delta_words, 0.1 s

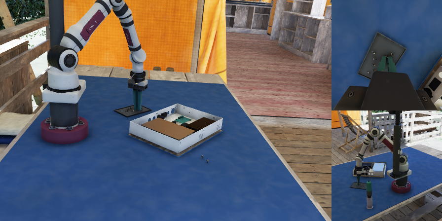R -89 540 1449, 4 99 9, 93 0 -36, 6. Camera 557, 3 35 94, 100 -8 0

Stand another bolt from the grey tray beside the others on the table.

R right 3 up 17 near 1 tipaway 1 cw 2 close 1
